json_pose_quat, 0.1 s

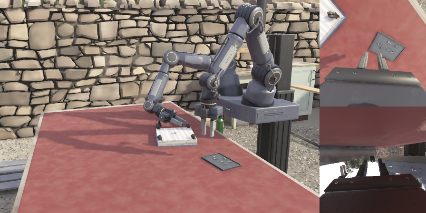R 404 -36 50, -62 73 -30, -76 -65 2, 31. L 431 332 113, 0 -1 -100, -55 83 -1, 28. Base. Camera 980 1454 531, -28 -93 -24, -96 29 -2
{"right": {"position": [0.404, -0.036, 0.050], "rotation": [0.244, -0.728, 0.342, 0.541], "gripper": 0.031}, "left": {"position": [0.431, 0.332, 0.113], "rotation": [0.000, -0.289, 0.957, -0.003], "gripper": 0.028}, "base": [0.000, 0.000, 0.000]}

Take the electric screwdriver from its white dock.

{"right": {"position": [0.405, -0.036, 0.050], "rotation": [0.247, -0.729, 0.340, 0.541], "gripper": 0.028}, "left": {"position": [0.431, 0.333, 0.113], "rotation": [0.001, -0.289, 0.957, -0.002]}}
